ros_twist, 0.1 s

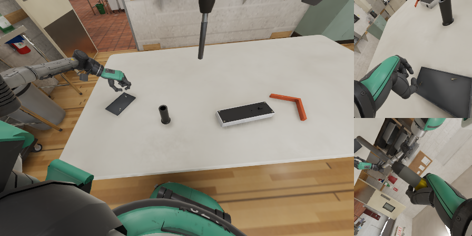R 448 124 512, 57 82 -8, -82 56 -7, 0, tips 35 61 104, 20 35 71, 5 35 71, -9 30 66, -21 29 64. L 514 500 49, 1 -5 -100, -58 81 -5, 4, tips 17 -33 106, 18 -60 108, 7 -43 74, -10 -40 66, -21 -39 60. Base. Head 20 46. Camera 145 28 488, 52 24 -82, 34 -94 -6

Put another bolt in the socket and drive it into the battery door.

right_twist: {linear: {x: 0.000, y: 0.000, z: 0.000}, angular: {x: 0.00, y: 0.00, z: 0.00}}
right_gripper: {position: 0.000}
right_thumb: {thumb_x: 0.000, thumb_y: 0.000, thumb_z: 0.000}
right_index: {index_x: 0.000, index_y: 0.000, index_z: 0.000}
right_middle: {middle_x: 0.000, middle_y: 0.000, middle_z: 0.000}
right_ring: {ring_x: 0.000, ring_y: 0.000, ring_z: 0.000}
right_little: {little_x: 0.000, little_y: 0.000, little_z: 0.000}
left_twist: {linear: {x: 0.007, y: 0.029, z: -0.057}, angular: {x: 0.03, y: -0.03, z: -0.06}}
left_gripper: {position: 0.004}
left_thumb: {thumb_x: 0.000, thumb_y: 0.000, thumb_z: 0.000}
left_index: {index_x: 0.000, index_y: 0.000, index_z: 0.000}
left_middle: {middle_x: 0.000, middle_y: 0.000, middle_z: 0.000}
left_ring: {ring_x: 0.000, ring_y: 0.000, ring_z: 0.000}
left_little: {little_x: 0.000, little_y: 0.000, little_z: 0.000}
cmd_vel: {linear: {x: 0.000, y: 0.000}, angular: {z: 0.00}}
head: {pan: 0.00, tilt: 0.00}
